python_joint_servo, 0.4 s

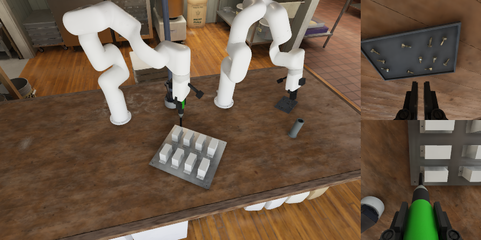R joints 50 -17 8 135 3 61 4, 259 -3 982, 0 0 -100, 79 -61 0, 34. L joints -89 2 12 147 38 24 93, 176 732 835, 29 14 -95, -40 92 1, 8. Camera 989 -172 1624, -68 16 -71, 22 98 0
right.servo_j([0.866, -0.288, 0.148, 2.352, 0.047, 1.073, 0.074])
right.gripper.move(0.034)
left.servo_j([-1.552, 0.034, 0.214, 2.562, 0.661, 0.416, 1.626])
left.gripper.move(0.008)

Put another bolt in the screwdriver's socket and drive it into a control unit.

right.servo_j([0.861, -0.278, 0.145, 2.372, 0.045, 1.045, 0.066])
right.gripper.move(0.000)
left.servo_j([-1.544, 0.121, 0.223, 2.554, 0.740, 0.349, 1.527])
left.gripper.move(0.009)
